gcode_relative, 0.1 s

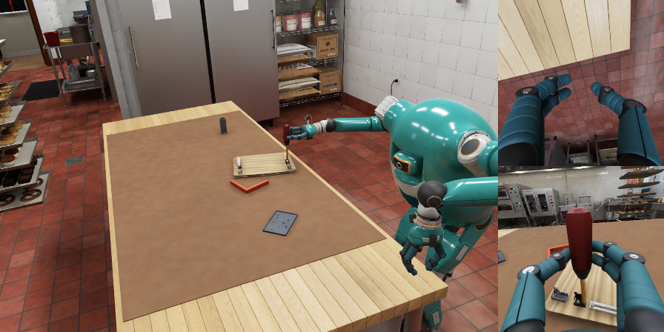R 368 -594 918, 100 -1 -5, -1 -100 -1, 24, tips 0 -21 145, 12 21 146, -12 21 146. L 411 399 893, 0 0 -100, -96 27 0, 29, tips 0 24 145, 12 -22 146, -12 -23 146. Base. Camera 1092 1060 1669, -26 -85 -45, -94 33 -7

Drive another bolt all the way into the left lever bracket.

T1 G91 G1 X0.2 Y0.0 Z-0.6 A0.0 B0.0 C0.0 S9.6
